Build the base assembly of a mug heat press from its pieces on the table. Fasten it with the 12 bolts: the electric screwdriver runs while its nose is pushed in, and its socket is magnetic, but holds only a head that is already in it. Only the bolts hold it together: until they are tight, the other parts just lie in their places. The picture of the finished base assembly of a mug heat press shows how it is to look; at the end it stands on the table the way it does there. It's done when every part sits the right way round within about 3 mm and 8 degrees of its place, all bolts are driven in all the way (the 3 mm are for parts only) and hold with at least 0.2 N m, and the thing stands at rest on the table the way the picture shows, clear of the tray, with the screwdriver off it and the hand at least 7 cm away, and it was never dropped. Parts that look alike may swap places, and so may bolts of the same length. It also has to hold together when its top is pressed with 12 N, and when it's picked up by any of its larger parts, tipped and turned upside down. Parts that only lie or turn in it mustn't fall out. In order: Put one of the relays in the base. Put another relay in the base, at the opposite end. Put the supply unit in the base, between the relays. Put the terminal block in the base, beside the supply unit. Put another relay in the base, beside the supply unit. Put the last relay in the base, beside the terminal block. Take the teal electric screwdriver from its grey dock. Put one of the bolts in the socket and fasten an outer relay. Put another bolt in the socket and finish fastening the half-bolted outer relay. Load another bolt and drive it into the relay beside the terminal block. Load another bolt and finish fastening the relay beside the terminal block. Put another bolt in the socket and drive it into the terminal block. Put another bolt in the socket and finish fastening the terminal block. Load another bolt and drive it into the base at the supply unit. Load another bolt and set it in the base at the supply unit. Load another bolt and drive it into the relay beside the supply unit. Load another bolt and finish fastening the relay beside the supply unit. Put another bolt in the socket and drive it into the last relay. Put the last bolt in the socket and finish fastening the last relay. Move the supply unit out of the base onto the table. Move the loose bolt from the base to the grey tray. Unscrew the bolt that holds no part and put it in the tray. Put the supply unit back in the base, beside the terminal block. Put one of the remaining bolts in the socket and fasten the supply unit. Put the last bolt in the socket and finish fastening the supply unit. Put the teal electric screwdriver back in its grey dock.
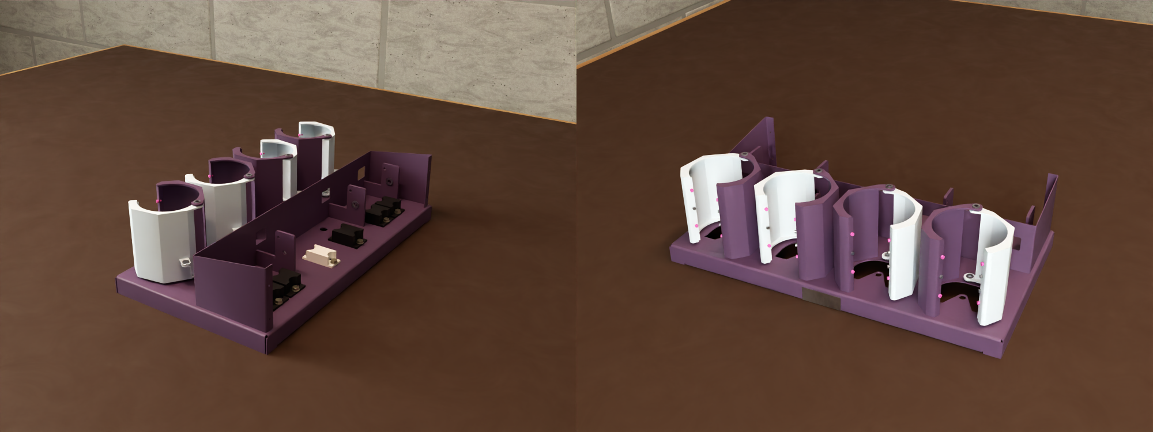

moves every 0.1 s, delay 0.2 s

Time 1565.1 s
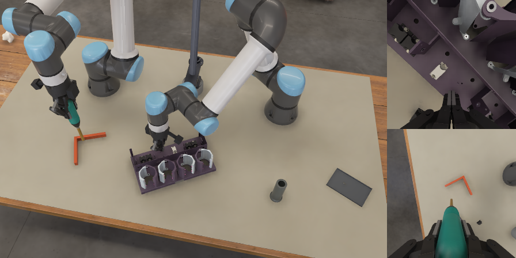C554 R398733435502600500527499596036 L469804445500600500451500413000

L500500500500550500500
L500500500500549500500
L500500500500550500500
L500500500500549500500
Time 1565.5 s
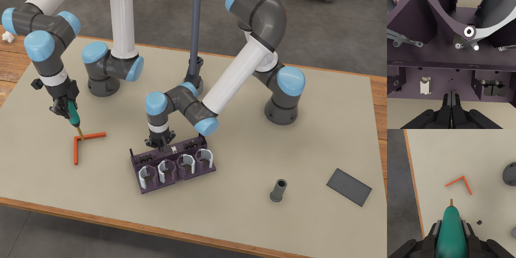C554 R398733435502600500527499596036 L469804445500600500405500470000

L500500500500545500500
L500500500500538501500
L500500500500526501500
L500500500500515500500
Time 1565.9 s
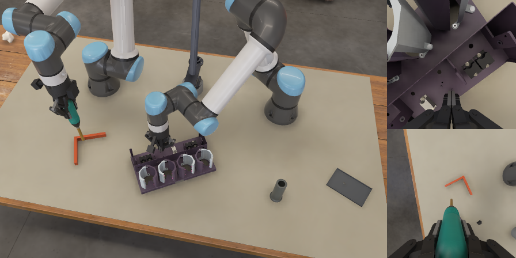C554 R398733435502600500527499596036 L469804445500600500409500541000

L500501500500507500500
L500503500
L500503500
L500503500
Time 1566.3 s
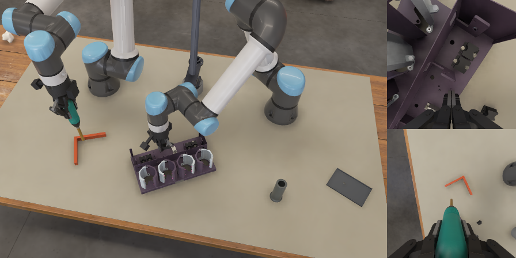C554 R398733435502600500527499596036 L469805445499600500423500564000

hold
L500504500500497500500
L500504500500492500500
L500504500500483500500
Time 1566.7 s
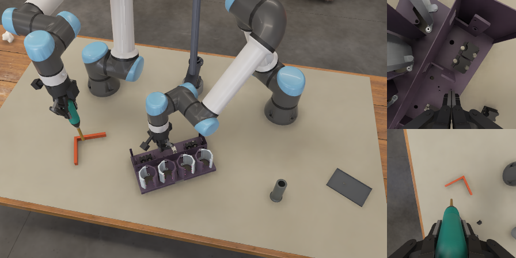C554 R398733435502600500527499596036 L469805445499600500423500564000

L500504500500471500500
L500504500500461500500
L500504500500454500500
L500504500500450500500
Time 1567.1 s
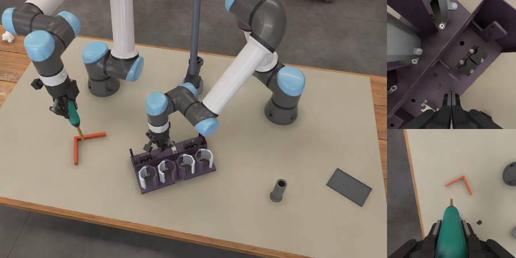C554 R398733435502600500527499596036 L469805445499600500410499543000

L500504500500449500500
L500504500500450499500
L500504500500450500500
L500504500500449500500
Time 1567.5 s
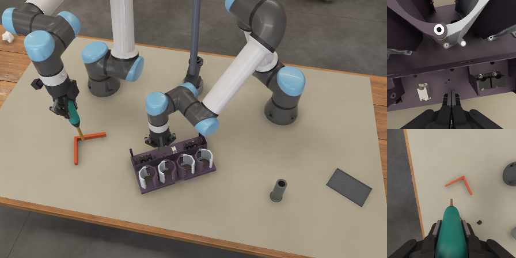C554 R398733435502600500527499596036 L469805445499600499404499473000

L500504500500449500500
L500504500500450500500
L500504500500450500500
L500504500500449500500
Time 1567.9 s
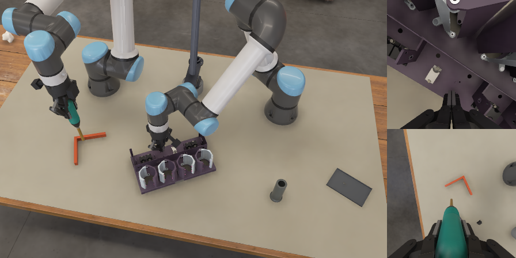C554 R398733435502600500527499596036 L469805445500600499449499414000

L500504500500449500500
L500504500500449500500
L500504500500449500500
L500504500500449500500
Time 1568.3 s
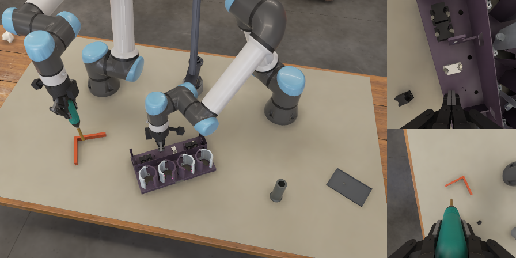C554 R398733435502600500527499596036 L469805445500600499521499402000

L500504500500449500500
L501504500500449500500
L501504500500449500500
L501504500500450500500
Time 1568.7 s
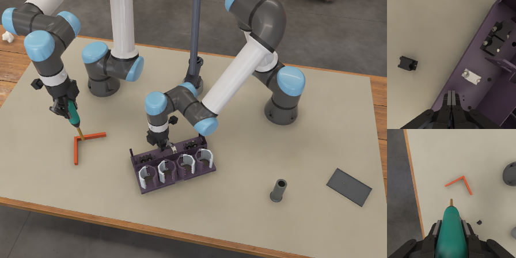C554 R398733435502600500527499596036 L469805445500600499583500444000

L501504500500450500500
L501504500500450500500
L501504500500449500500
L501504500500448500500
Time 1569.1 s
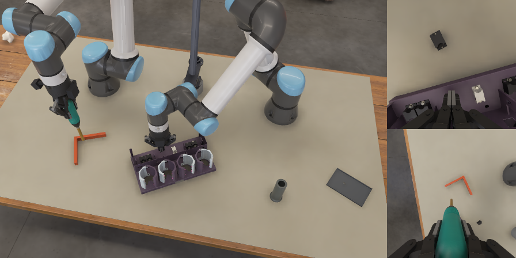C554 R398733435502600500527499596036 L469805445500600500599500516000

L501504500500449500500
L501504500500449500500
L501504500500449500500
L501504500500451500500
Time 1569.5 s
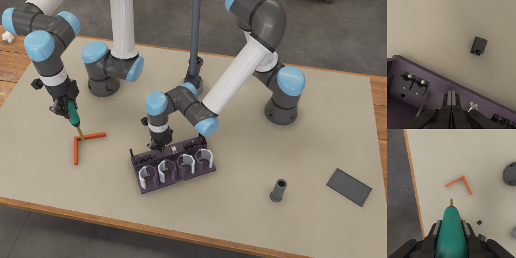C554 R398733435502600500527499596036 L469805445499600500561501579000

L501504500500455499500
L500504500501461499500
L501504500500472500500
L501504500500483500500
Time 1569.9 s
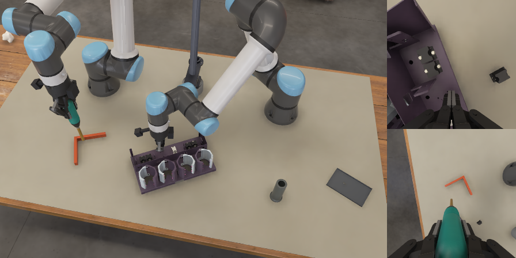C554 R398733435502600500527499596036 L469805445499600499494501600000

L501504500500492500500
hold
hold
hold
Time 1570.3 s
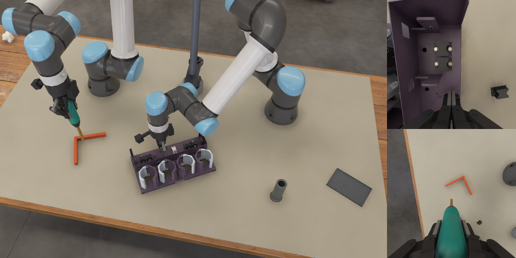C554 R398733435502600500527499596036 L469805445499600500466500594000

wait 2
L501503500
L501501500500501499500
L500499500
L500498500500500500500
L500497500
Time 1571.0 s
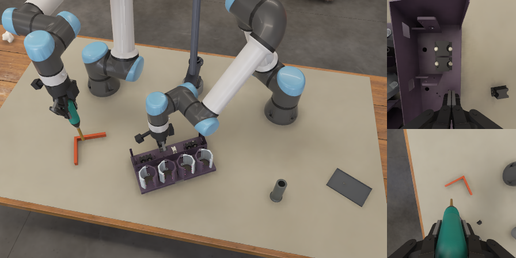C554 R398733435502600500527499596036 L469805445499600500466500594000

L500500500
hold
hold
hold
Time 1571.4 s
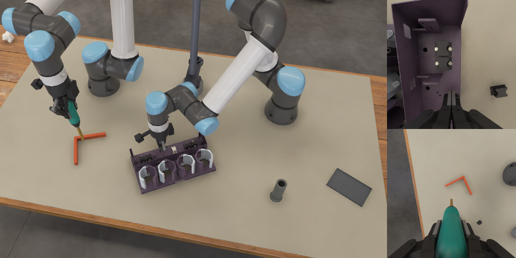C554 R398733435502600500527499596036 L469804445499600500466500594000

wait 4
L500499500
L500498500500501500500
L500498500500506500500
L500499500500512500500
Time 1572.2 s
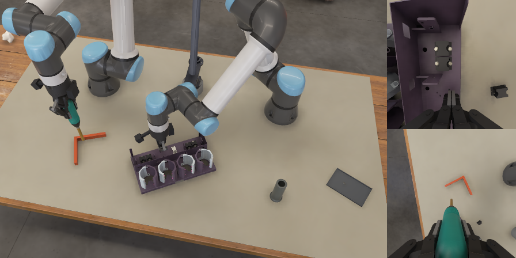C554 R398733435502600500527499596036 L469804445499600500466500594000

L500500500500522500500
L500501500500533500500
L500501500500541500500
L500500500500546500500
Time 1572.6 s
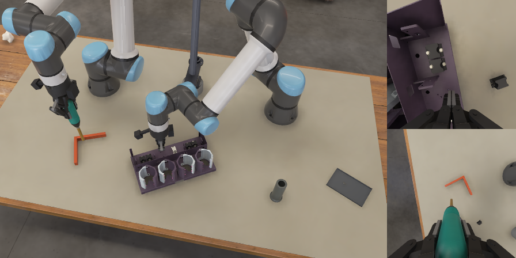C554 R398733435502600500527499596036 L469804445499600500492500600000

L500500500500549500500
L500500500500550500500
L500500500500550500500
L500500500500550500500
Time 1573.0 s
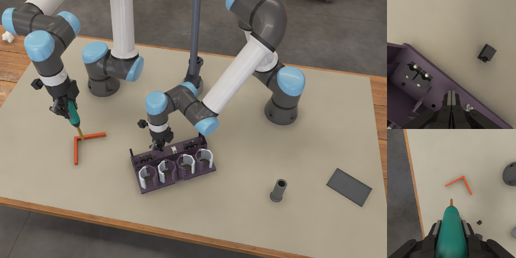C554 R398733435502600500527499596036 L469804445500600500558500582000

L500500500500550500500
L500500500500550500500
L500500500500550500500
L500500500500549500500
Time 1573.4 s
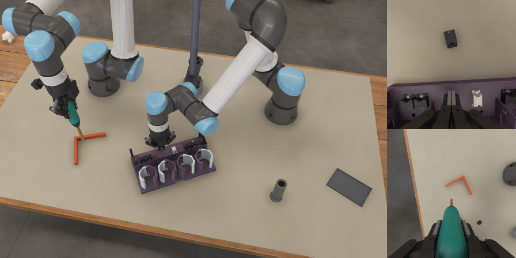C554 R398733435502600500527499596036 L469804445500600500598501519000

L500500500500550500500
L500500500500550500500
L500500500499549500500
L500500500499549500500
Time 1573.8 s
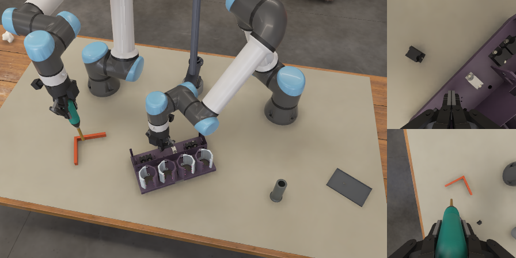C554 R398733435502600500527499596036 L469804445500600500584500446000

L500500500500550500500
L500500500500549500500
L500500500500550500500
L500500500500550500500
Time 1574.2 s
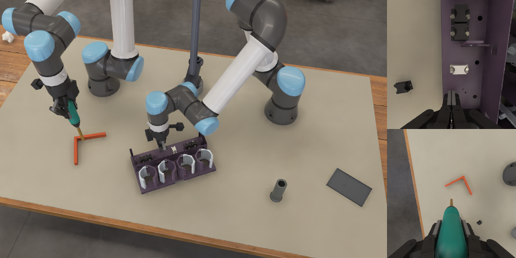C554 R398733435502600500527499596036 L469804445499600499525500403000

L500500500500549500500
L500500500500550500500
L500500500500550500500
L500500500500550500500
